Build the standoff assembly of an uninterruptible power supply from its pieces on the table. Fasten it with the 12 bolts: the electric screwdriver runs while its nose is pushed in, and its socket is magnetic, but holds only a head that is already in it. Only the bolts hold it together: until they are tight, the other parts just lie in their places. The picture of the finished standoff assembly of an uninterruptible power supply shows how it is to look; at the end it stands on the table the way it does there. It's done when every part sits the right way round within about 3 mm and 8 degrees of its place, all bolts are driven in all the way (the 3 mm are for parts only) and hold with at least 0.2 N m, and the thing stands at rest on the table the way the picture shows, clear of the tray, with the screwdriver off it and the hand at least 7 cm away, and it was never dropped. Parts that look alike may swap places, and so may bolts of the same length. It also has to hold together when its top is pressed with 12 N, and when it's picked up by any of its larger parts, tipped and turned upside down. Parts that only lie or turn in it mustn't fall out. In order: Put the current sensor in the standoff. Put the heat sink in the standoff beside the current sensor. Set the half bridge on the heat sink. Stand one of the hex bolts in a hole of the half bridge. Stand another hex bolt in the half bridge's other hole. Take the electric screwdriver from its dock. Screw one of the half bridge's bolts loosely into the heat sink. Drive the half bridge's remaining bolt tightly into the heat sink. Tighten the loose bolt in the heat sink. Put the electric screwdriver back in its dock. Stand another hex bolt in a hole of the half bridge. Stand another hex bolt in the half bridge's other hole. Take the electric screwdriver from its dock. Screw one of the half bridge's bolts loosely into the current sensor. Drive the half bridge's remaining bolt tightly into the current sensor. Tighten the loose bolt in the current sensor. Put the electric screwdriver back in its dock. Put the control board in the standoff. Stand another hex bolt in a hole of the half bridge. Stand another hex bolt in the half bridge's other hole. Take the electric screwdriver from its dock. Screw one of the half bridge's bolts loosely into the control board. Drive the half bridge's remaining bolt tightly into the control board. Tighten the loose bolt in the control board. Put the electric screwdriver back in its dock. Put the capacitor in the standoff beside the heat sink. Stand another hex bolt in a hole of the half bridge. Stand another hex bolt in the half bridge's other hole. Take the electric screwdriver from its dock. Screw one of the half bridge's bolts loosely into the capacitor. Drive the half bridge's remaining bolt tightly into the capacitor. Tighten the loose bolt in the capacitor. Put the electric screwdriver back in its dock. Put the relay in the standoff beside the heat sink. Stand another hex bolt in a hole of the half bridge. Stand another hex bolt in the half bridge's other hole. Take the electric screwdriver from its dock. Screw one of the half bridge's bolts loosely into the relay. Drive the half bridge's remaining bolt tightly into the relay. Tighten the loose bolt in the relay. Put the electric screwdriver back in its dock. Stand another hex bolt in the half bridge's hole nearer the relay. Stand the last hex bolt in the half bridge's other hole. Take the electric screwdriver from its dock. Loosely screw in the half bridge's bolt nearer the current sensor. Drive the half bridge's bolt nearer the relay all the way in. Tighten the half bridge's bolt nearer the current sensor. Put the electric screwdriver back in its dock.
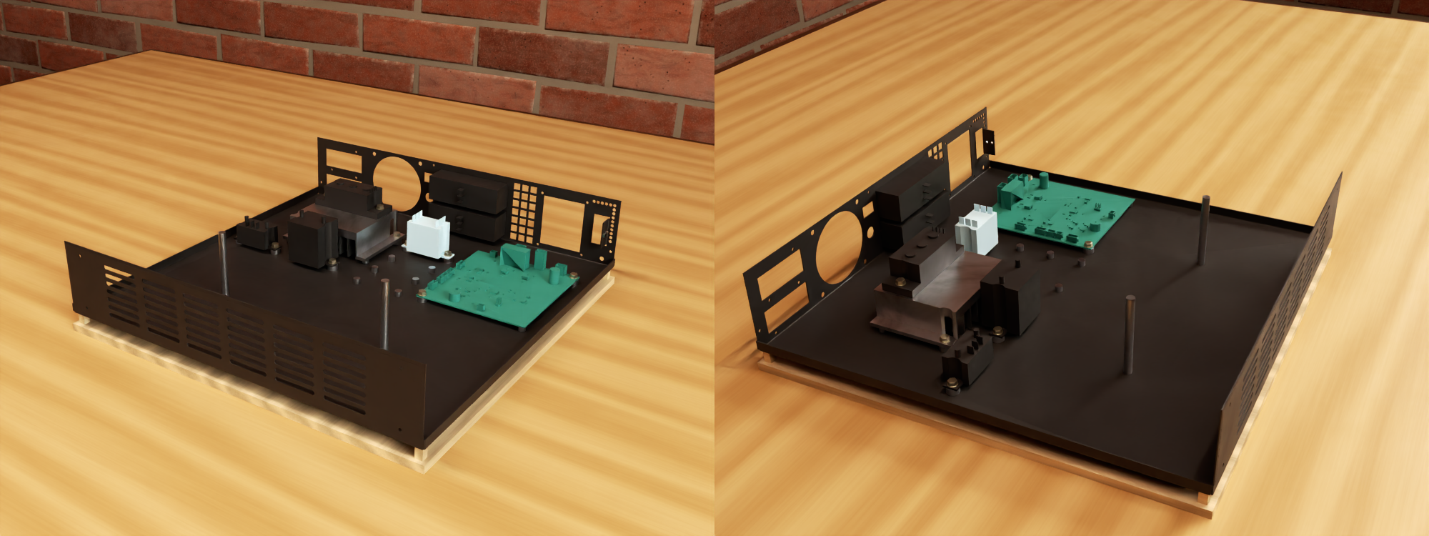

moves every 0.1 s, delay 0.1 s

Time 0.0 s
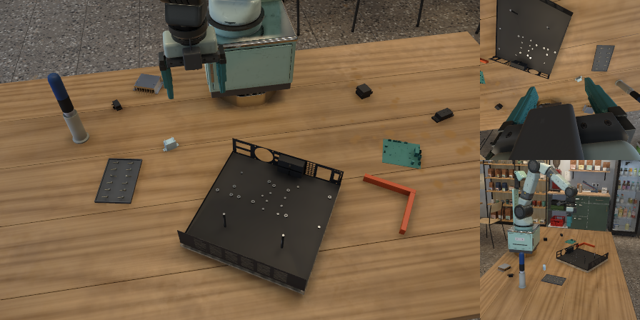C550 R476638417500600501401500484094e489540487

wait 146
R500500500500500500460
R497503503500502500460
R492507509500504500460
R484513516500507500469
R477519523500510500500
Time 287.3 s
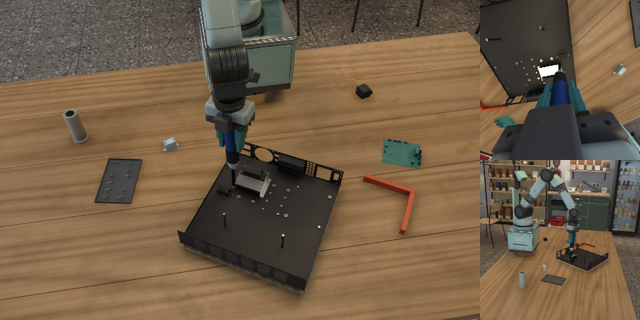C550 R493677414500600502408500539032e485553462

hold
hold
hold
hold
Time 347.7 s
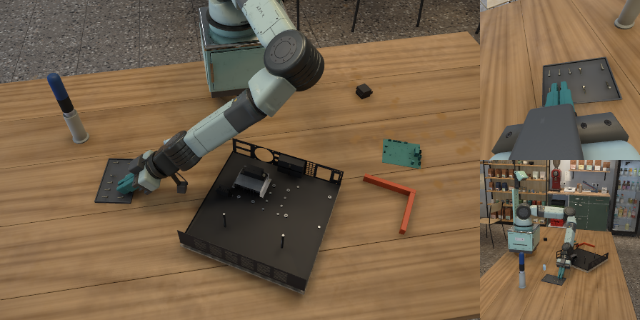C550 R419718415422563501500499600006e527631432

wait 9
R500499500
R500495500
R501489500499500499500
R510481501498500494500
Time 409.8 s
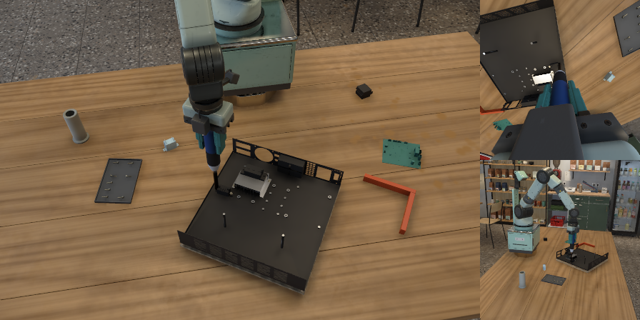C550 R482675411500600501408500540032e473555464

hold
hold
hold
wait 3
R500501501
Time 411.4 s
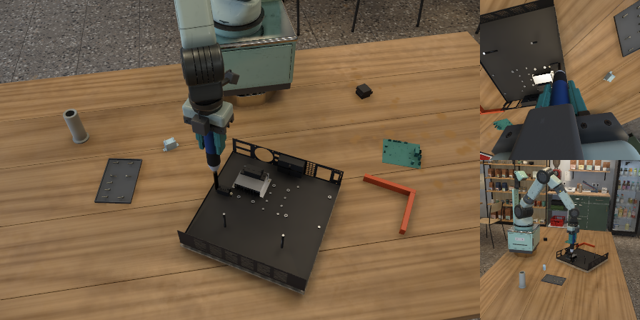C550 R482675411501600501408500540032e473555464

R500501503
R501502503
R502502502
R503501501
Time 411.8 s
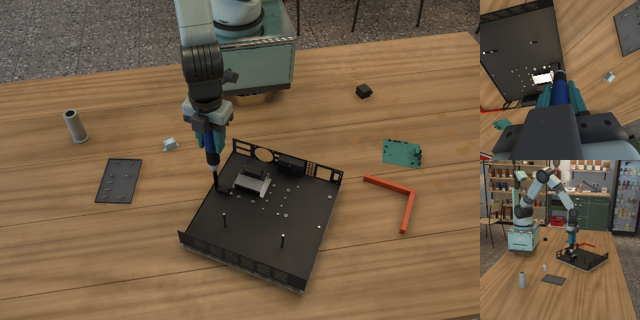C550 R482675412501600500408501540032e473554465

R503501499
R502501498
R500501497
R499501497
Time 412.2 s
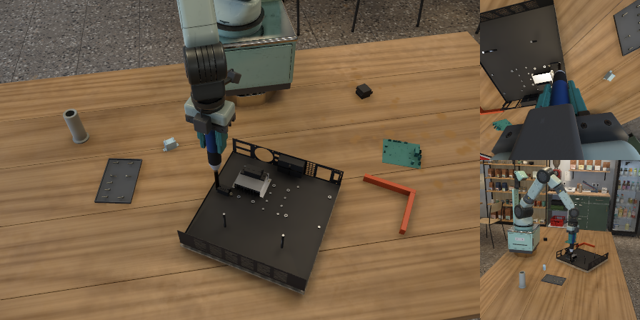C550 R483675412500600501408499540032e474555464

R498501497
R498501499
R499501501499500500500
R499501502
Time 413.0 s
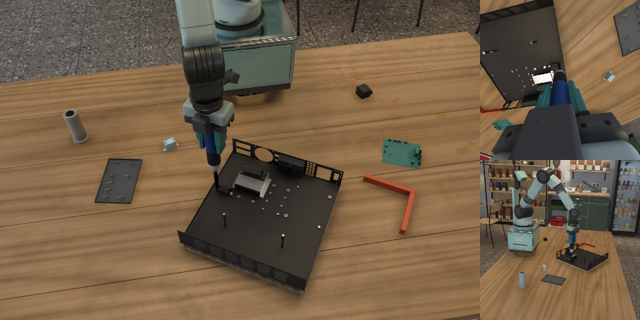C550 R482675411500600501408500540032e474555464

hold
hold
hold
hold
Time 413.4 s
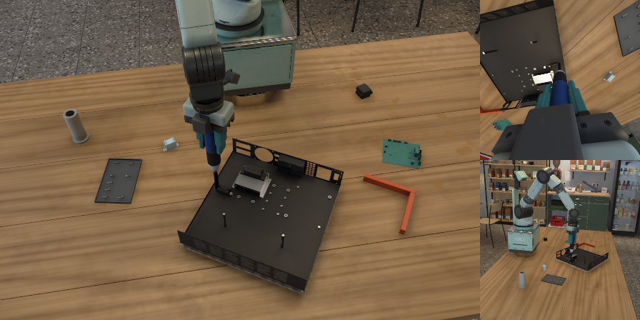C550 R482675411500600501408500540032e474555464

R500501500
R500502500
R500504500
R500504500
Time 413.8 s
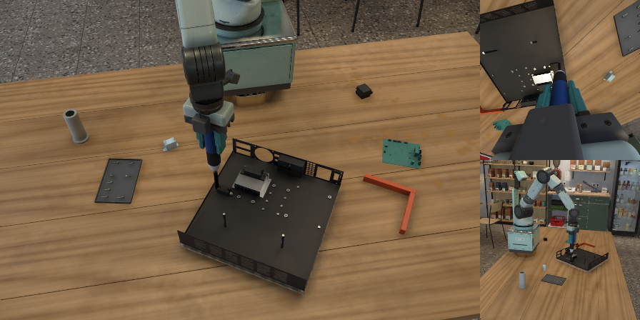C550 R482675411500600501408500540032e474555464

R499503500
R499503500
R500503500
hold
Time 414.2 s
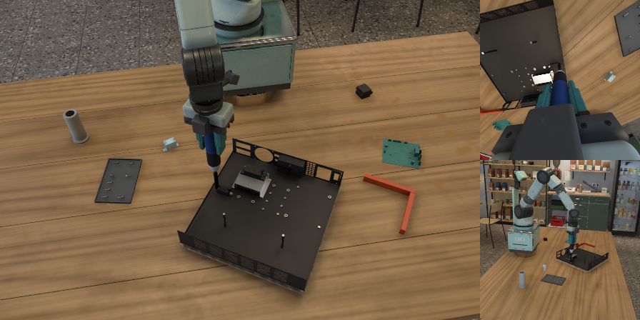C550 R482675411501600501408500540032e473555463

hold
hold
hold
hold
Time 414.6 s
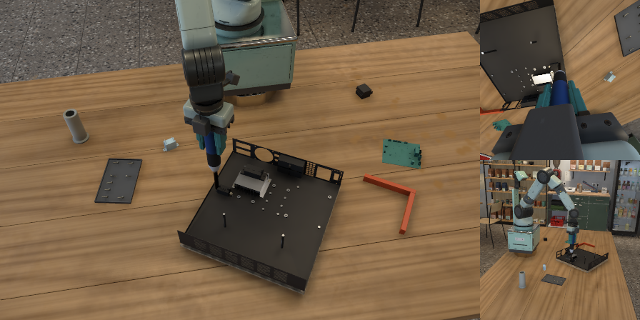C550 R482676411500600501408500540032e473555463

hold
R500501500
R500500500
R500499500
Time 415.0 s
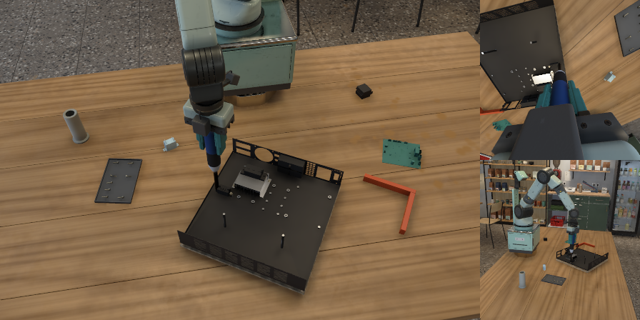C550 R482676411500600501408500540032e473555463

hold
hold
hold
hold
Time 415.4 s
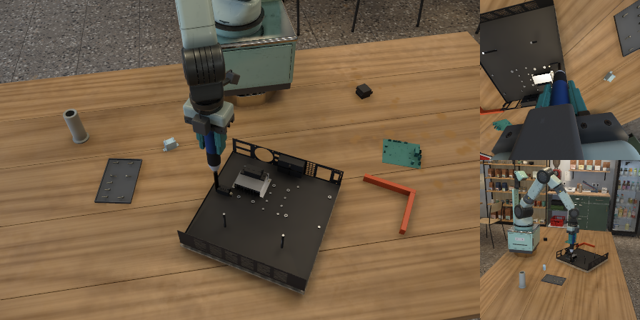C550 R482675411500600501408500540032e474555464

hold
R500503500
R499506500
R499506500
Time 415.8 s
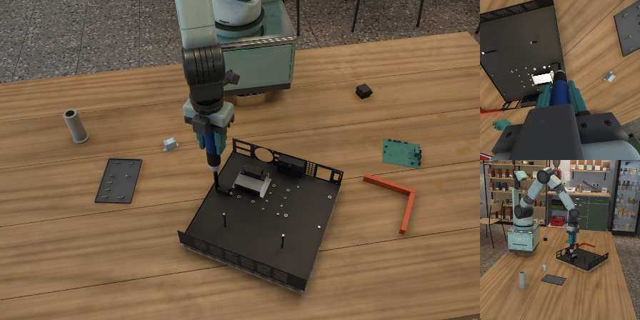C550 R482675411500600501408500540032e474555463

hold
R500503500
hold
hold
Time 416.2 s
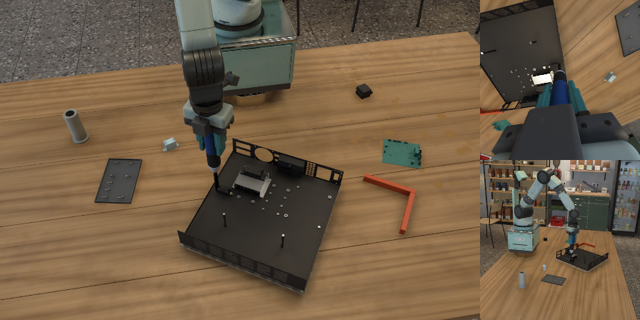C550 R482676411501600501408500540032e473555463

hold
hold
hold
R500503500
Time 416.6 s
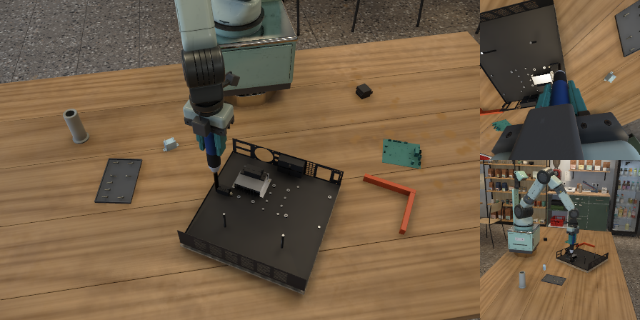C550 R482676411500600501408500540032e473555463

hold
R500503500
hold
R500503500
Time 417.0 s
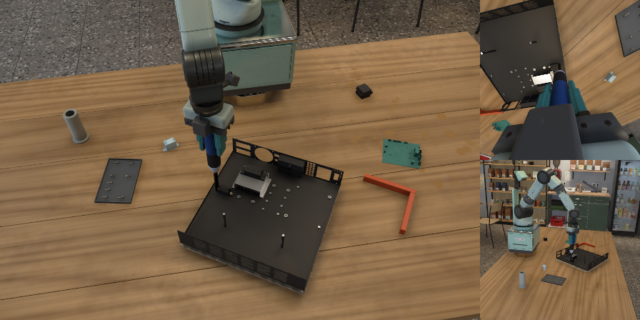C550 R482676411500600501408500540032e473555463

hold
hold
R500503500
hold
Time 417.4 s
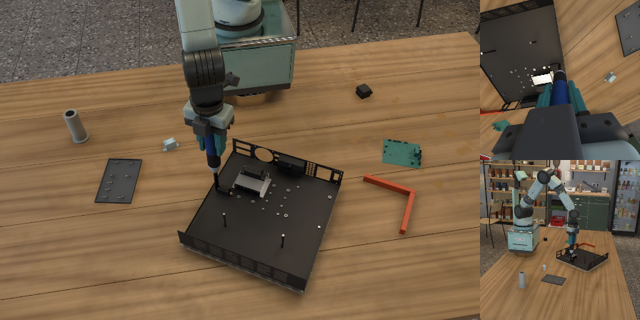C550 R482677411500600501408500540032e473556463

R500503500
hold
hold
hold
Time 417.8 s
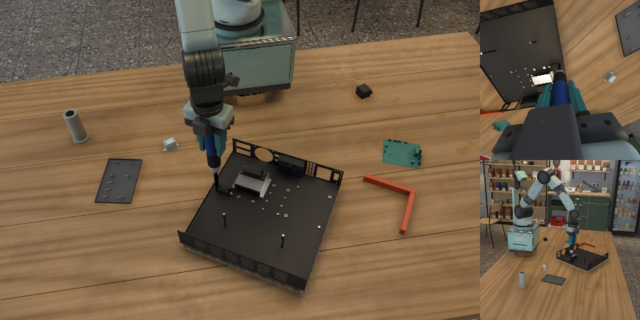C550 R482677411500600501408500540032e473556463

R500503500
hold
R500503500
hold
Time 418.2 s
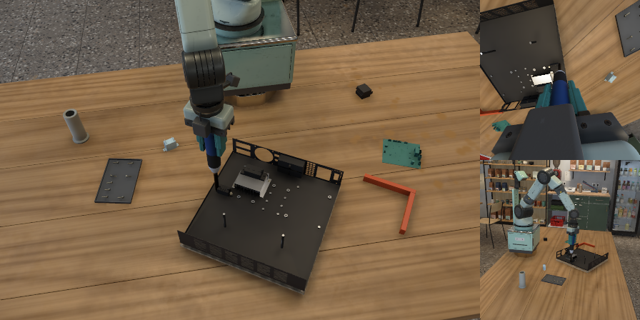C550 R482677411500600501408500540032e474556463

hold
hold
hold
hold
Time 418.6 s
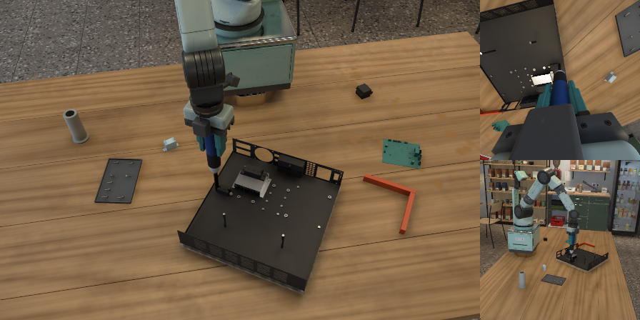C550 R482677411500600501408500540032e473556463

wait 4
R500502500
R500500500
R500498500
R500497500
R500496500
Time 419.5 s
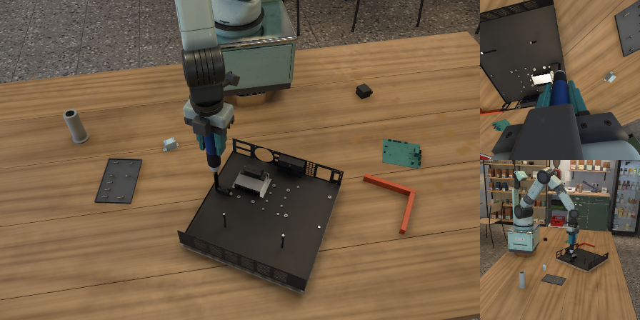C550 R482676411500600501408500540032e474555463

R499494500
R498492500
R497492501
R497490501
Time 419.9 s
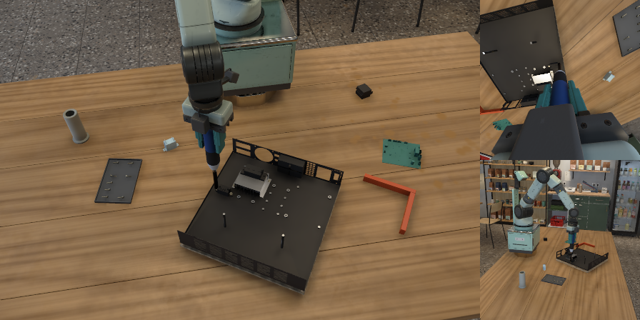C550 R481674412500600501408500540032e474554464

R498486501
R500485500
R505486498
R514489493
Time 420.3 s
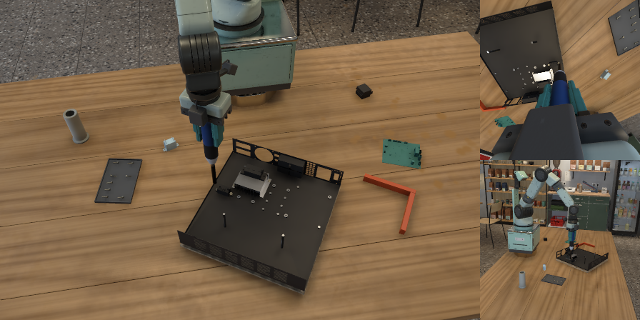C550 R481669412500600501408500540032e474552468

R523493489
R525500488
R521506490
R514509493
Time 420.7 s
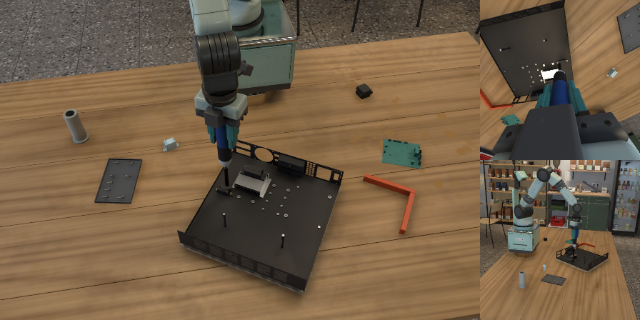C550 R490667407500600501408500540032e478552466

R506509497
hold
R500500500
R500499500
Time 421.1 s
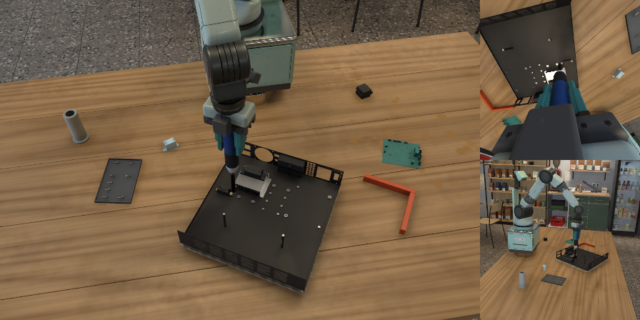C550 R493670406500600501408500540032e479554462

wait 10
R499501501
R499502501
R498503502
R498503502
R498503502
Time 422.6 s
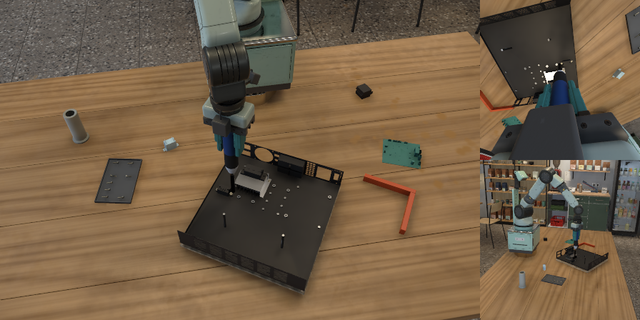C550 R492672407500600501408500540032e479555462

R498503502
R498503501
R499502500
R499501500
